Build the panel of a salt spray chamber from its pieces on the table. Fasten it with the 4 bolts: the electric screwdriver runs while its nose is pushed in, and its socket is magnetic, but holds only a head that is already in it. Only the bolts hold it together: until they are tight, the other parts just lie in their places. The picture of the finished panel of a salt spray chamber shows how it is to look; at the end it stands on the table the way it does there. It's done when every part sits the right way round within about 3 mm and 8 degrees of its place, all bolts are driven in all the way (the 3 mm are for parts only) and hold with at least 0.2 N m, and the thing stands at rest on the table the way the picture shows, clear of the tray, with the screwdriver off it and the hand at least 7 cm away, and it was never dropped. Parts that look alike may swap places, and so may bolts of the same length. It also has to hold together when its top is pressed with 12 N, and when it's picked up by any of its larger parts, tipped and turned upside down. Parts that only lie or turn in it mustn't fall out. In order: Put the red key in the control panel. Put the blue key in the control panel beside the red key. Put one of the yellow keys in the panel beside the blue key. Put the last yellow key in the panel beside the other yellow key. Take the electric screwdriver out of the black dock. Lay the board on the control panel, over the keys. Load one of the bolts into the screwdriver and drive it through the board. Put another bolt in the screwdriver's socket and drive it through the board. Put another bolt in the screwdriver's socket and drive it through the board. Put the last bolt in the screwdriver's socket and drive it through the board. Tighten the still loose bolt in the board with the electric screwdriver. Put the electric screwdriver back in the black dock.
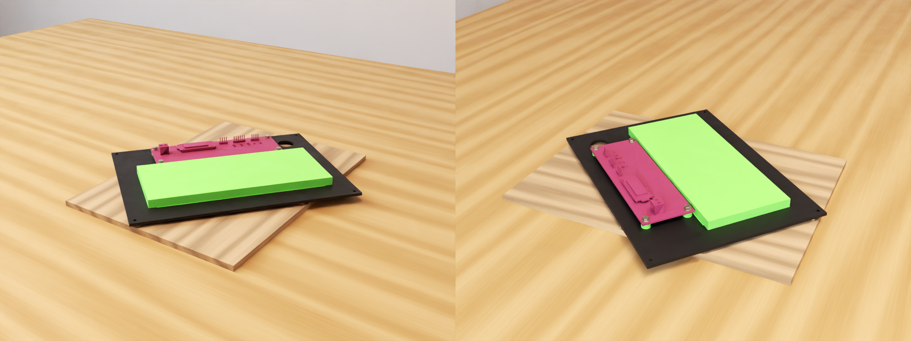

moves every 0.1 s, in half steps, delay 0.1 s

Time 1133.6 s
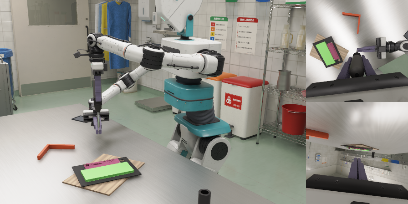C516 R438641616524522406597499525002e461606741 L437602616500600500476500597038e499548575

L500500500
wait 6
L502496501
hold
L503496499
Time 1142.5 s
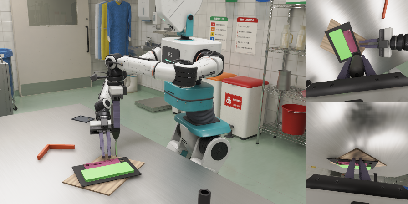C516 R451658583517564425598499521014e451586702 L462619579500600501476500597038e529558545

R500504500
R499504502
hold
hold
hold
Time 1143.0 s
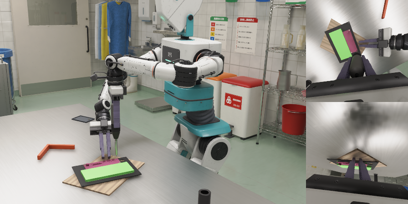C516 R451658583517564425598499521014e452586702 L462619579500600501476500597038e529558545

hold
hold
hold
hold
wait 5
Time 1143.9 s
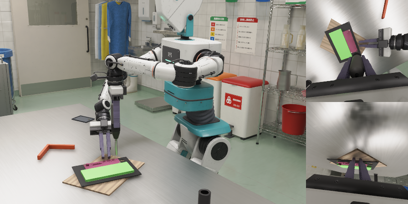C516 R451658583516564425598499521014e452587702 L462619579500600501476500597038e529558545

hold
hold
hold
hold
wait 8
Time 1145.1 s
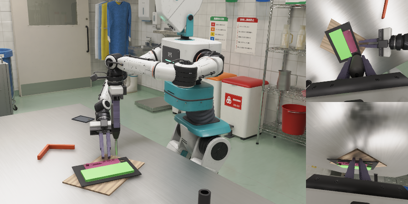C516 R451658583516564425598499521014e452587702 L462619579500600501476500597038e529558545

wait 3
L500498500
L500502500
L502506501
L503506499
L503506499
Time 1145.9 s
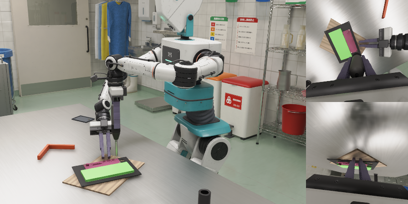C516 R451658583516564425598499521014e452587702 L462620579500600500476500597038e529558545

L502504501
L500502500
L498502499
L498504499
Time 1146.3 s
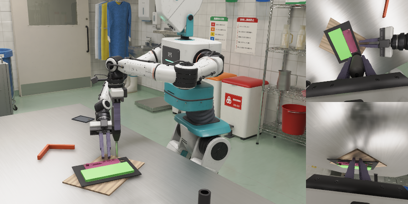C516 R451658583516564425598499521014e452587702 L462621579500600501476499597038e529559545

hold
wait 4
L500498500
L500502500
L501504503
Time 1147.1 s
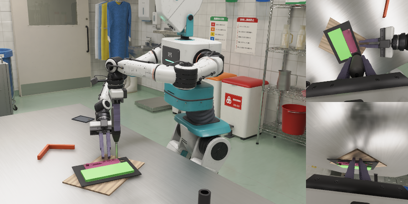C516 R451658583516564425598499521014e452587702 L462622579500600501476500597038e529559545

L502506501
L502510501
L500512500e501498498
L500510500
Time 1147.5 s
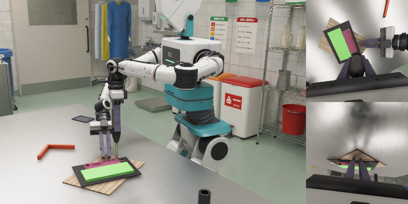C516 R451658583516564425598499521014e451587702 L462623579500600500476500597038e529559545

hold
L500508500
hold
hold
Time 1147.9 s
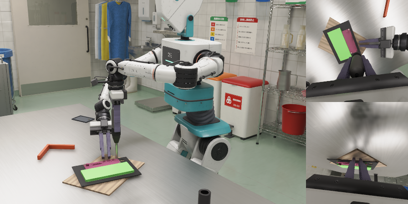C516 R451658583516564425598499521014e451587702 L462623579500600500476500597038e529559545

L500508500
L500510500
hold
hold
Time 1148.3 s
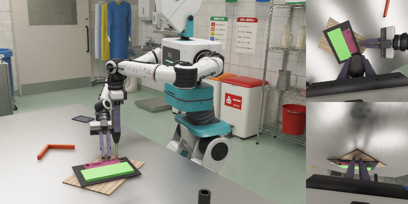C516 R451658583516564425598499521014e451587702 L462624579500600500476500597038e529559545

hold
hold
hold
hold
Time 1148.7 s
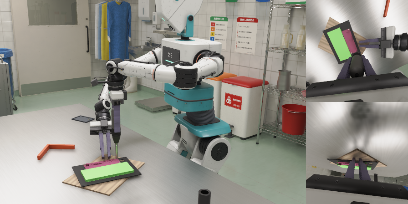C516 R451658583516564425598499521014e451587702 L462624579500600500476500597038e529559545

L500508500
hold
L500510500
hold
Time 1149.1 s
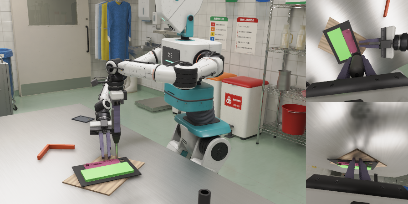C516 R451658583516564425598499521014e451587702 L462624579500600500476500597038e529559545

hold
L500510500
hold
L500508500
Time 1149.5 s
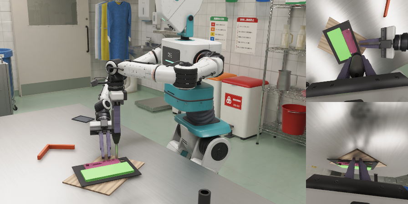C516 R451658583516564425598499521014e451587702 L462624579500600500476500597038e529559545

hold
hold
hold
hold
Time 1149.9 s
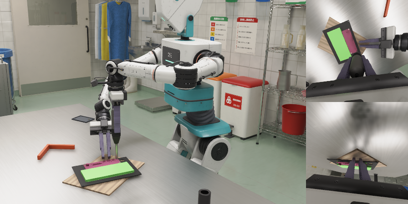C516 R451658583516564425598499521014e451587702 L462624579500600500475500597038e529559545

hold
hold
hold
hold
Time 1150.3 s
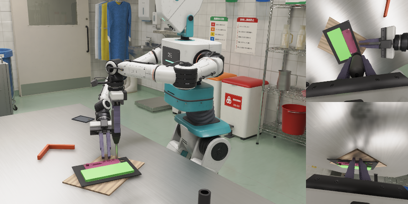C516 R451658583516564425598499521014e451587702 L462624579500600500476500597038e529559545

hold
hold
hold
hold
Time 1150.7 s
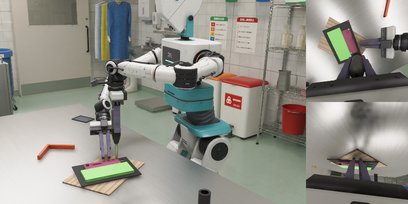C516 R451658583516564425598499521014e451587702 L462624579500600500476500597038e529559545

hold
hold
hold
hold
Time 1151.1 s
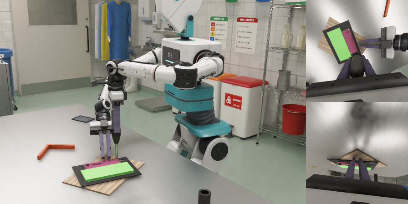C516 R451658583516564425598499521014e451587702 L462624579500600500476500597038e529559545

hold
hold
hold
hold
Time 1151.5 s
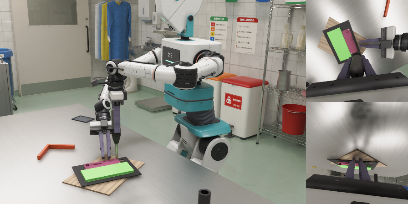C516 R451658583516564425598499521014e451587702 L462624579500600500476500597038e529559545

hold
hold
hold
hold
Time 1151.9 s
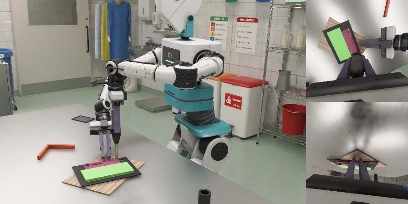C516 R451658583516564425598499521014e451587702 L462624579500600500476500597038e529559545

hold
hold
hold
hold
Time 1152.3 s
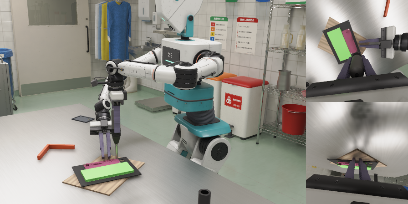C516 R451658583516564425598499521014e451587702 L462624579500600500476500597038e529559545

hold
hold
L500502500
L500492500
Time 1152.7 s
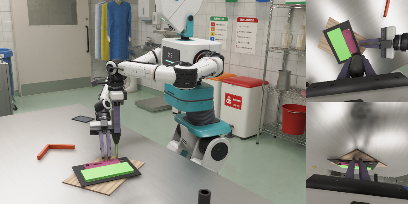C516 R451658583516564425598499521014e451587702 L462624579500600500476500597038e529559545

L500474500
L500450500
L497422501
L496410500
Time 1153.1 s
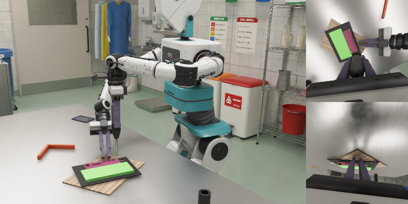C516 R450658583516564425598499521014e451587702 L462614579500600501476499597038e528556545

L498410499
L503420499e498462506
R500500504 L503438499
R500492511 L500460500
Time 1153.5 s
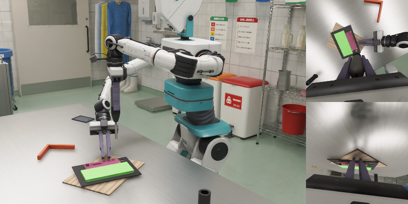C516 R451658583517564425598499521014e451586702 L462597579500600501476500597038e527548546

R496474520 L499478502
R494456532
R490440541502496505496
R489430549504490512500
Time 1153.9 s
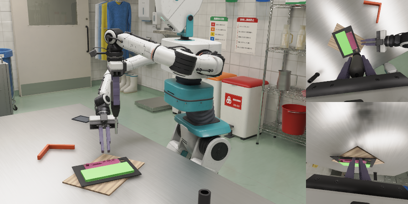C516 R449649590516565425598501522014e447578709 L462594579500600500476500597038e527547547

R489422547506480522500
R492416540509470532506
R487434547511464537500e491434527
R478472571511462537500
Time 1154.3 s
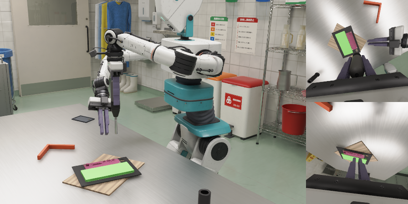C516 R446633600514572432589520541010e443562717 L462594579500600501476500597038e527547547

R470498589512462535500
R466510594512460535500
R464510593512458533500e502488553
R464512593513458531500 Le503500499
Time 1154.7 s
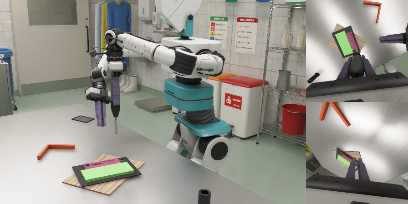C516 R439634621512581443564537567010e443559730 L462594579500600501476500597038e527546547

R464514593513458531500
R464518593514456529500
R462512593513456527500
R465510596514456525500
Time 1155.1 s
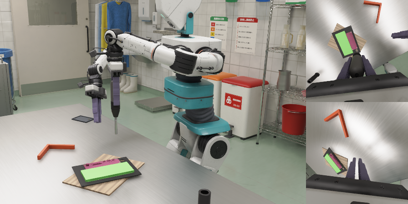C516 R431637641510589455530541586010e444558742 L462595579500600501476500597038e527546546

R466510594515454526500 L502496501
R464508593516452524500e512488535
R464510593515452521500 Le501504503
R467512592514452519500e512492533
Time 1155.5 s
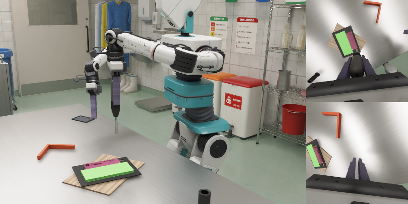C516 R422639662507594468490533594010e447557751 L462594579500600501476499597038e527546546

R468514595517452518500 Le500508504
R466506594517452518500e514490529
R470508596517450516500 Le501506503
R464504593516450515500e514490525
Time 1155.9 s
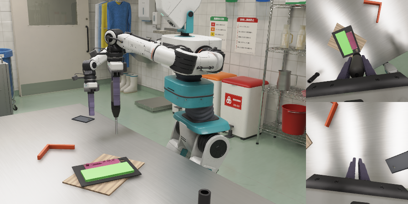C516 R415641684503598481452518586010e450556759 L462594579500600501476500597038e527546546

R465508596517450511500 Le501506503
R462504593518450509500e510492517
R466510594519454508500 Le501506503
R464510593515458506500e511496520
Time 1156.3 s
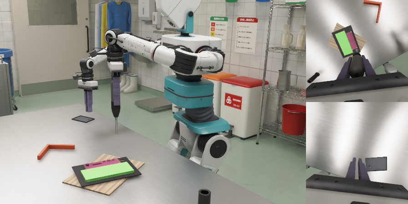C516 R407642704500600494423504563010e453556764 L462594579500600500476500597038e527546546

R474530580512470503500
R480544548506486502500
R492554525
R495538507
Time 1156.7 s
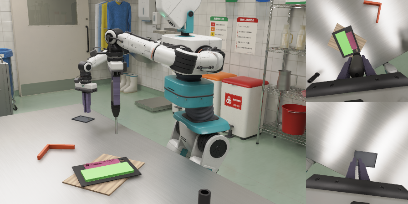C516 R403651717500600500414500552010e454558765 L462595579500600500476500597038e527546546

R499520502
hold
R500500500
hold
hold
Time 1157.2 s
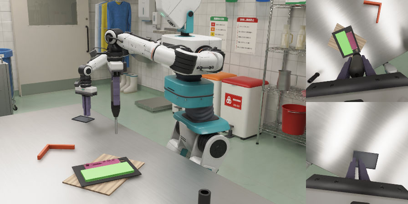C516 R402654717500600500415500552010e454559765 L462595579500600500476500597038e527546546

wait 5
R500500500
hold
hold
hold
R500502500
R499508502500498500500
R501514503
R503520503500498500500
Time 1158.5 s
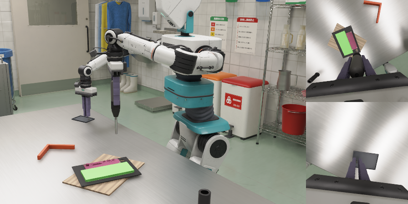C516 R402655717500600500414500551010e454560765 L462595579500600500476500597038e527546546

R503524503500498500500
R501522503
R500518500
R500514500
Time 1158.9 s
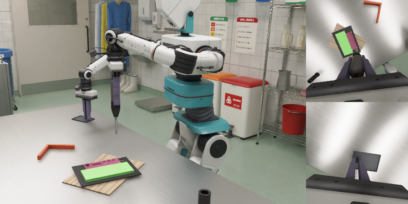C516 R403660718500600500414500551010e454562764 L462595579500600500476500597038e527546546

R500510500
hold
R502504501
R502504501500500500497
R502504501500500500504
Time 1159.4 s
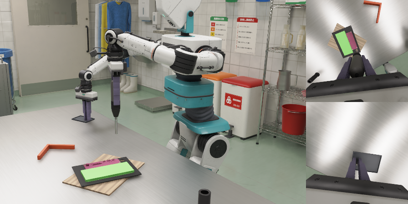C516 R403661718499600500414499551010e453563764 L462594579500600501476500597038e527546546

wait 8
R502504501500500500495
hold
hold
hold
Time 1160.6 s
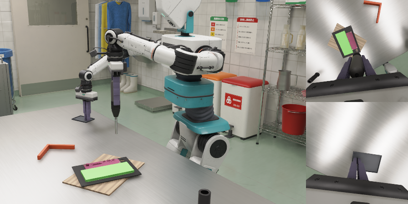C516 R403661717499600500414499551005e453563764 L462595579500600501476500597038e527546546

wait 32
R500502500
R500500500
R499494502
R499484502
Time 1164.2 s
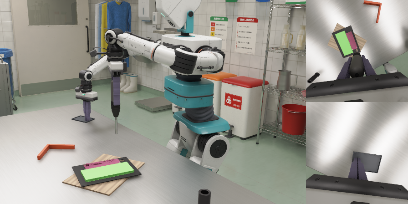C516 R403661717499600500414499550002e454562764 L462595579500600500476500597038e527546546

R502462496496508498500
R503440488489518495500
R508434475481532492500
R514438456476544490500
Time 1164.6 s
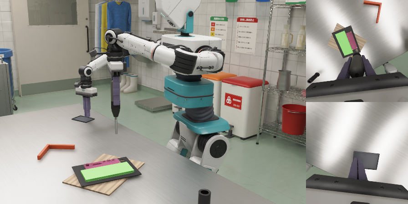C516 R403651716501600494419504559002e456559768 L462595579500600501476500597038e527546546

R521456442474550485500e506488511
R527476429473550481500
R528490425474550479500
R528498425475550477500
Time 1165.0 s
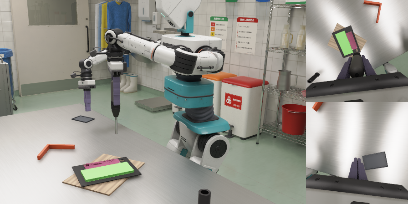C516 R408643702507596474448526582002e457559769 L462595579500600501476500597038e527546546

R526498424476548475500
R527498423476548473500
R527496423477546471500e496512494
R527496423477544467500
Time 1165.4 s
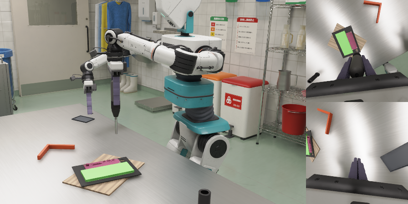C516 R414643685512588454489547587002e456562768 L462595579500600500476500597038e527546546

R529496423478542465500
R529494428478542463500
R529494428478540459500
R526494424479536457500
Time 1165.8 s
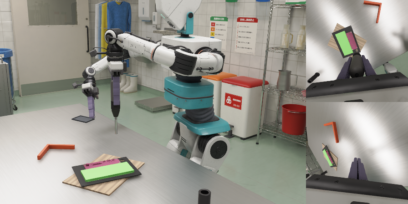C516 R421642668516575436531558575002e455567765 L462594579500600500476500597038e527547546

R525494424481534458500e495526476 L496498505
R526494426481534456500 L491496511
R527496427480532453500 L483492526
R527496427481528451500e503556476 L473492541
